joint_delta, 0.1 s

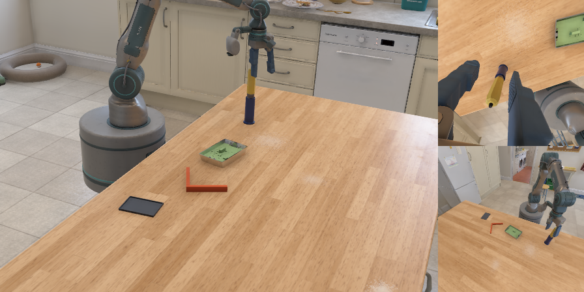R joints -25 13 98 0 69 -116, 477 210 237, 0 1 -100, -64 -77 0, 58. Torso joints 30. Base. Camera 1199 -1686 914, -37 82 -44, 90 43 3

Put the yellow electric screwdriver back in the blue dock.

done
